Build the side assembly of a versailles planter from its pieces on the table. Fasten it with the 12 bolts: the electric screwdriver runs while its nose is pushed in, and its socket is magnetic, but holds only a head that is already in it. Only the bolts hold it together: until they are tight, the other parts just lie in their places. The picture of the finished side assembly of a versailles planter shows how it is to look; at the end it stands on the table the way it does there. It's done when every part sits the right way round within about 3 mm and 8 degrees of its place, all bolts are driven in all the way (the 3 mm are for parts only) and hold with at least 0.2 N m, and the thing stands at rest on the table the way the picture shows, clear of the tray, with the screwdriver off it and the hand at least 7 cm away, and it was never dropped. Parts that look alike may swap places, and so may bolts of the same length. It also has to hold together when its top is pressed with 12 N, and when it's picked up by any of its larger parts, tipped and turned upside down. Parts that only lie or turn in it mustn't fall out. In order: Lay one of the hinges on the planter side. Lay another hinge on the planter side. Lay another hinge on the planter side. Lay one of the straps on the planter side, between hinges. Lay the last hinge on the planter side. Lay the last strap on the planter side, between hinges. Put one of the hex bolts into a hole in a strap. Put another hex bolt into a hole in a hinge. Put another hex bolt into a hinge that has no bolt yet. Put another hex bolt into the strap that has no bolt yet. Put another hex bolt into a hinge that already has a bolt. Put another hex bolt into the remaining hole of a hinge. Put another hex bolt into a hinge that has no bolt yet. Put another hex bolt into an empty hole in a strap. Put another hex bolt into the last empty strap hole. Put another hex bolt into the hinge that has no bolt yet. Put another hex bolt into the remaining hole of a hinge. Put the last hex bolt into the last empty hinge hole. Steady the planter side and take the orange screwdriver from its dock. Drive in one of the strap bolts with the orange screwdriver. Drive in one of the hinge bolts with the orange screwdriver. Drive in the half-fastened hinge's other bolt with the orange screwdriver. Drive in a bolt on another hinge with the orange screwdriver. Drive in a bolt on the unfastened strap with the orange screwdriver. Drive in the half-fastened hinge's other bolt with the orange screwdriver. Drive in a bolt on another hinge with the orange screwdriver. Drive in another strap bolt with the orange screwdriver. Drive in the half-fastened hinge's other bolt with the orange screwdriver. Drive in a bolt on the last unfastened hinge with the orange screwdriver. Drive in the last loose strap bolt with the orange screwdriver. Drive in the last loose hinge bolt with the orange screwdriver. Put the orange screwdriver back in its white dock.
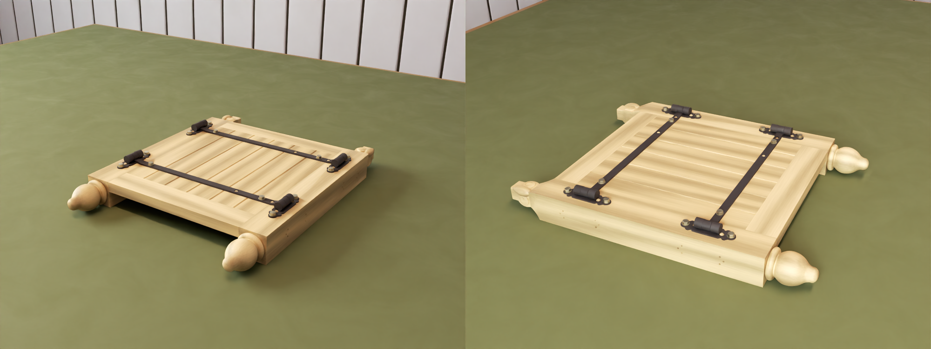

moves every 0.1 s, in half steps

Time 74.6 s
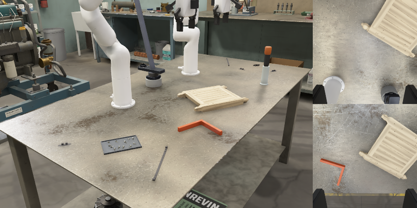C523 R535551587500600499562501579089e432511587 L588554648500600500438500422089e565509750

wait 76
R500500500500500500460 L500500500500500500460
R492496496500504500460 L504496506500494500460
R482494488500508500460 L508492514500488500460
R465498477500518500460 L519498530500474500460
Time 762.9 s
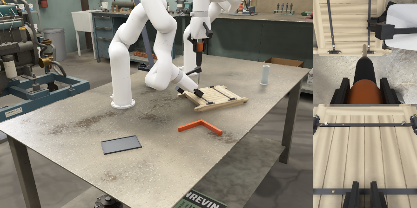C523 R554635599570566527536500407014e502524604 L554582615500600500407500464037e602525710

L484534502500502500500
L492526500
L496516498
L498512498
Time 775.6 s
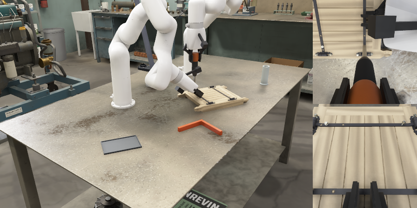C523 R554635599570566527536500407014e502524604 L550594617500600501407500464037e603526709

hold
hold
hold
hold
hold
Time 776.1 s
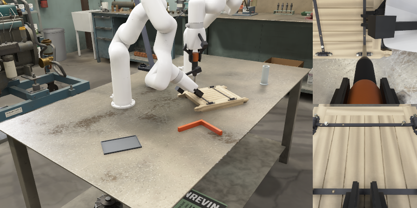C523 R554635599570566527536500407014e502524604 L550594617500600500407500464037e603526709

hold
hold
hold
hold
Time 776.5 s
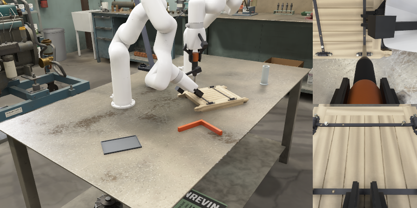C523 R554635599570566527536500407014e502524604 L550594617500600500407500464037e603526709

hold
L500506502
L500486502e506504504
L494472504
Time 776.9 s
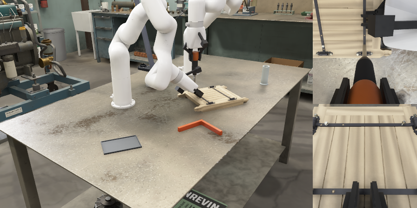C523 R554635599570566527536500407014e502524604 L550592617500600500406500465037e603526709

L484466508
L474470509
L474488511498500500500
L480502508
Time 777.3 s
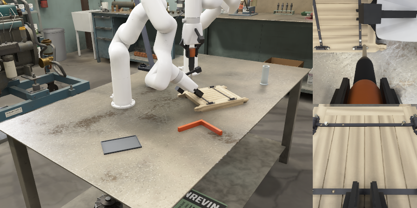C523 R554635599570566527536500407014e502524604 L545588619499600499407499464037e602525710

L482502506
L488500502
hold
hold
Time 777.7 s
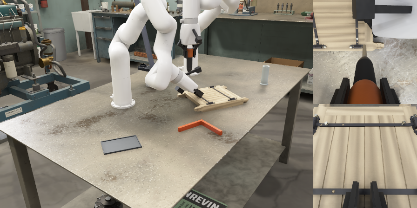C523 R554635599570566527536500407014e502524604 L543588620499600499407499465037e601525710

hold
hold
hold
hold
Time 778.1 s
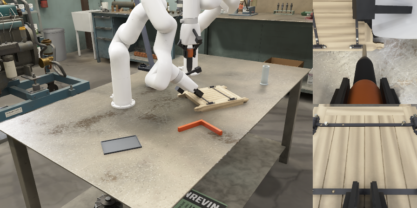C523 R554635599570566527536500407014e502524604 L543588620499600499407499465037e601525710

hold
hold
hold
hold
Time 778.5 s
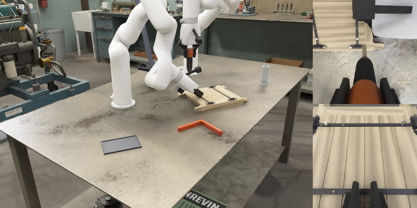C523 R554635599570566527536500407014e502524604 L543588620499600499407499464037e601525710

hold
hold
hold
hold
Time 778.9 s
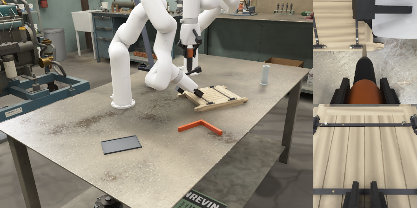C523 R554635599570566527536500407014e502524604 L543588620499600499407499465037e601525710

hold
hold
hold
hold
hold
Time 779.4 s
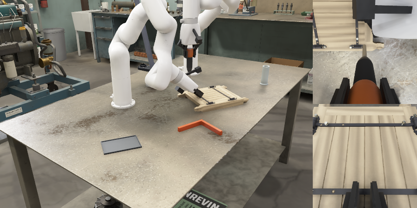C523 R554635599570566527536500407014e502524604 L543588620499600499407499465037e601525710

hold
hold
hold
hold
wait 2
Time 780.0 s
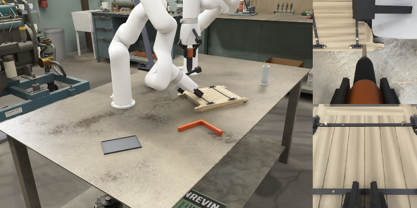C523 R554635599570566527536500407014e502524604 L543588620499600499407499465037e601525710

hold
hold
hold
hold
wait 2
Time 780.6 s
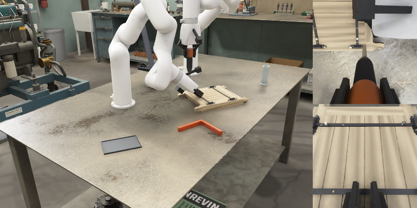C523 R554635599570566527536500407014e502524604 L543588620499600499407499465037e601525710

hold
hold
hold
hold
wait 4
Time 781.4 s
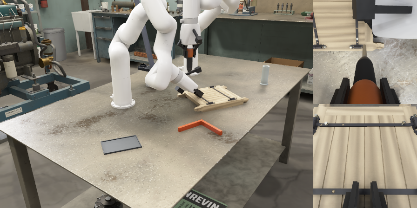C523 R554635599570566527536500407014e502524604 L543588620499600499407499465037e601525710

hold
hold
hold
hold
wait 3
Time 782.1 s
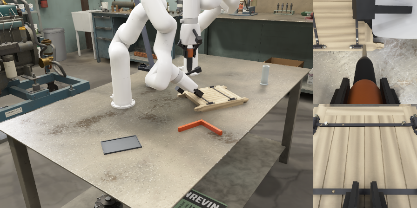C523 R554635599570566527536500407014e502524604 L543588620499600499407499465037e601525710

hold
hold
hold
hold
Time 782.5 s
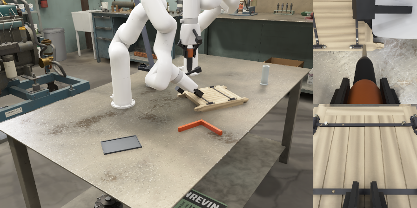C523 R554635599570566527536500407014e502524604 L543588620499600499407499465037e601525710

hold
hold
hold
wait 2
L500500502
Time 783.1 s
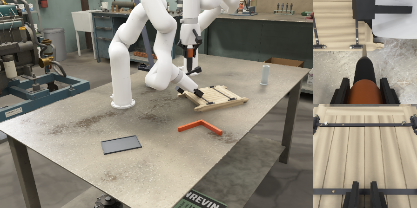C523 R554635599570566527536500407014e502524604 L543588620499600499407499464037e601525710

L500504504
L498510506
L498510504
L498510502
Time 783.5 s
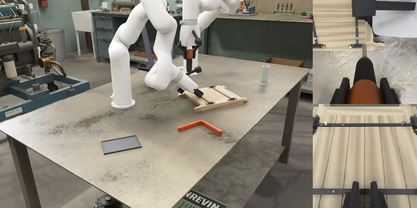C523 R554635599570566527536500407014e502524604 L543591621499600499407499465037e602525710

L500506500
L500506500
L500502502
L498500502
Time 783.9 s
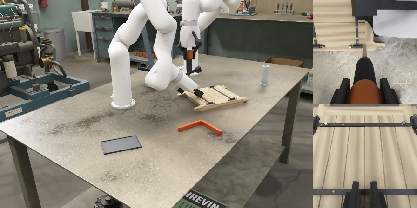C523 R554635599570566527536500407014e502524604 L543592621499600499407499464037e602525710

L498498506
L496498508
hold
L500498502
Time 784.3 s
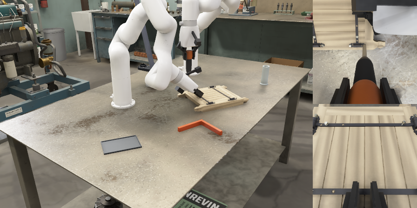C523 R554635599570566527536500407014e502524604 L542592622500600499407499464037e602525711

hold
L500496500
hold
hold
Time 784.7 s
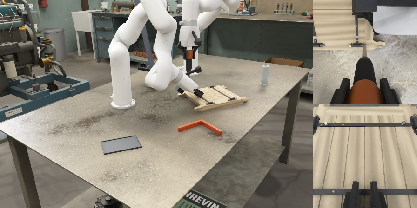C523 R554635599570566527536500407014e502524604 L543591622499600499407499464037e602525711

hold
hold
L500500498
hold
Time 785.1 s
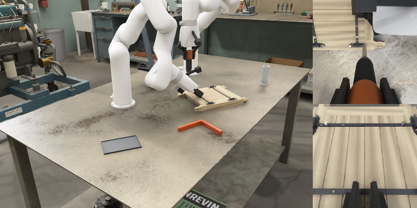C523 R554635599570566527536500407014e502524604 L542592622499600499407499465037e602525711

L500500498
hold
hold
hold
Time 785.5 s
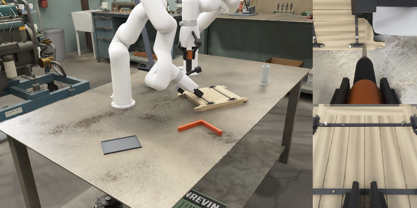C523 R554635599570566527536500407014e502524604 L542592622499600499407499465037e602525711

hold
hold
hold
hold
hold
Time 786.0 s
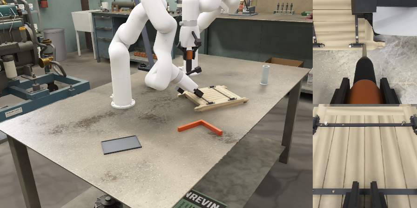C523 R554635599570566527536500407014e502524604 L542592622499600499407499464037e602525711

hold
hold
hold
hold
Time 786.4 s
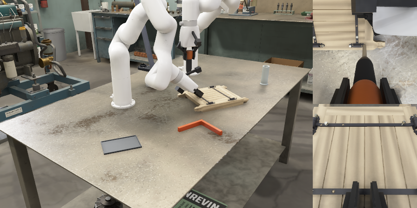C523 R554635599570566527536500407014e502524604 L542592622499600499407499465037e602525711

hold
hold
hold
hold
hold
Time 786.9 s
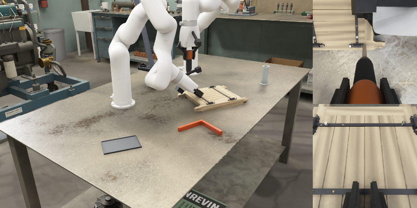C523 R554635599570566527536500407014e502524604 L542592622499600499407499465037e602525711

hold
hold
L500500500
L500502502
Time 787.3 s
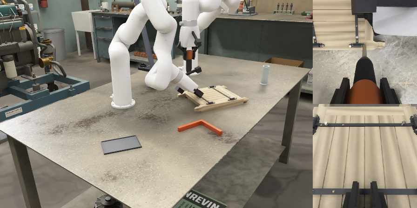C523 R554635599570566527536500407014e502524604 L542592622499600499407499465037e602525711

L500504502
L500504500
L500506500
hold
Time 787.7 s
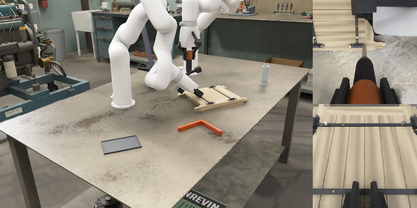C523 R554635599570566527536500407014e502524604 L542592622500600499407499465037e602525711

hold
L502506500
L502508500
L500508500
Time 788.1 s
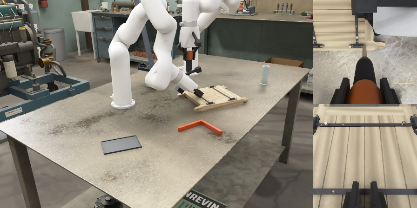C523 R554635599570566527536500407014e502524604 L543592622499600499407499464037e602525711

L500510502
L500510502
L502512502
hold
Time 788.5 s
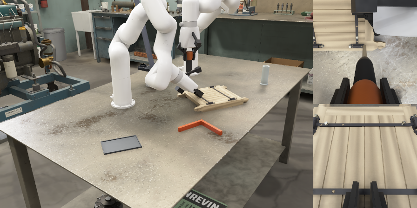C523 R554635599570566527536500407014e502524604 L543593622499600499407499465037e602525711

hold
hold
L502510500
hold
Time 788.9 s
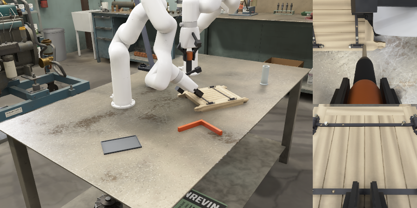C523 R554635599570566527536500407014e502524604 L543593622499600500407499465037e602525711

hold
L500510502
hold
hold
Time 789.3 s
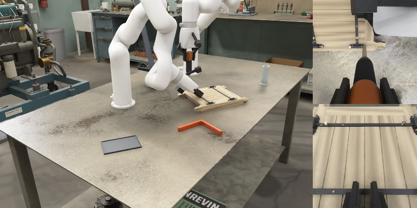C523 R554635599570566527536500407014e502524604 L542593622500600499407499465037e602525710

hold
hold
hold
hold
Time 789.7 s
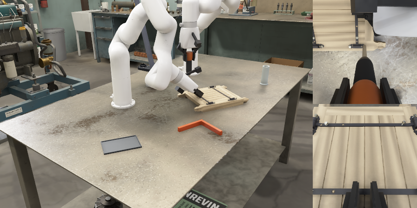C523 R554635599570566527536500407014e502524604 L543593622500600499407499464037e602525710

hold
L502512500
hold
L500512502
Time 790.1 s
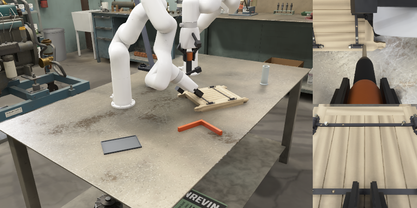C523 R554635599570566527536500407014e502524604 L543593621499600500407499465037e602525710

L500514502
hold
L502516500
hold
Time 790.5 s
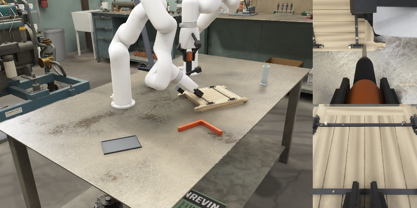C523 R554635599570566527536500407014e502524604 L542594621500600500407500465037e602525710

hold
hold
hold
hold
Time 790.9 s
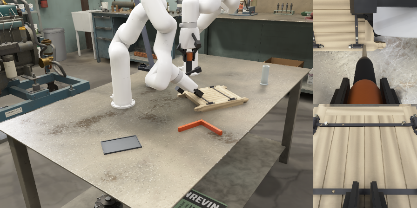C523 R554635599570566527536500407014e502524604 L542594621500600500407500465037e602525710

L500516502
hold
hold
hold
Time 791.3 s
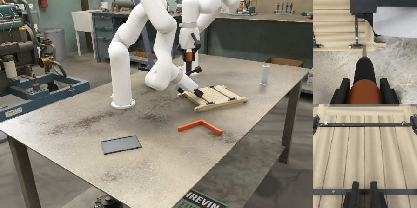C523 R554635599570566527536500407014e502524604 L542594621500600500407500464037e601525710

hold
hold
hold
hold
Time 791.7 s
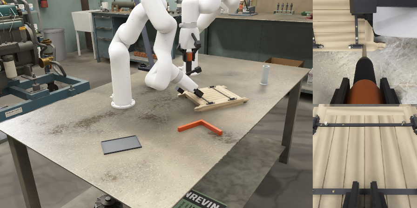C523 R554635599570566527536500407014e502524604 L542594621500600500407500464037e601525710

hold
hold
hold
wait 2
L502510504
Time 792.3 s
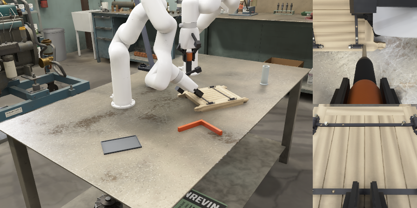C523 R554635599570566527536500407014e502524604 L542594621500600500407500464037e601525710

L502494504
L506478504e508504506
L518466506
L530462505500500500500
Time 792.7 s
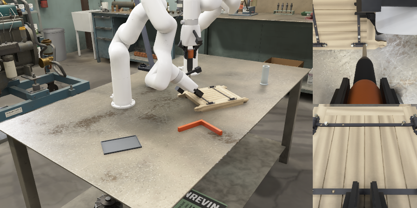C523 R554635599570566527536500407014e502524604 L545589622499600499406499465037e603526712

L538474505
L534496509
L528502505
L520504506
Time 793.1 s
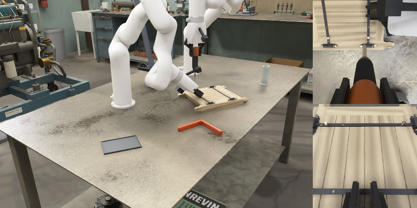C523 R554635599570566527536500407014e502524604 L551588624499600499406499465037e606527716

L514502502
L512502502
hold
L502498500
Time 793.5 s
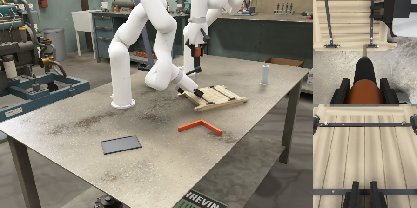C523 R554635599570566527536500407014e502524604 L553589624499600499406499465037e607527717

hold
hold
hold
hold
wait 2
